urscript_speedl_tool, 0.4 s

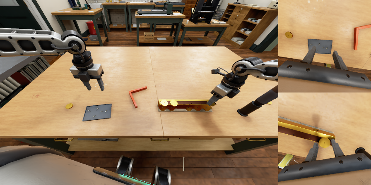R 393 398 297, 0 100 0, 87 0 49, 44. L -215 325 325, -1 100 0, 100 1 -4, 56. Base. Head 14 48. Camera 476, 0 74 67, 100 0 0

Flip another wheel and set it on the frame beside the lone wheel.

speedl(in_tool([-0.050, -0.043, -0.093, 0.00, 0.00, 0.00]), a=5) # right
rq_move(142) # right
speedl(in_tool([-0.016, -0.181, 0.062, -0.02, 0.00, 0.67]), a=5) # left
rq_move(126) # left
set_base([0.000, 0.000, 0.000])
set_head([0.00, 0.00])
